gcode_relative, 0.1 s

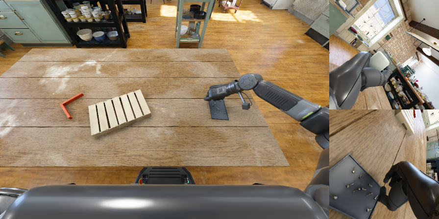R 505 -282 791, 34 -12 -93, 2 99 -12, 3, tips 18 34 107, 18 60 108, 6 43 74, -10 40 66, -21 39 59. L 419 847 1106, 100 0 7, 1 -99 -14, 0, tips 36 -65 102, 20 -35 72, 5 -34 72, -9 -30 68, -21 -28 67. Base. Head 0 53. Camera 103 3 1322, 53 0 -85, 0 -100 0

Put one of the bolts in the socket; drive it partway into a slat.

T1 G91 G1 X-3.6 Y-1.2 Z0.4 A0.3 B2.8 C2.8 S2.8
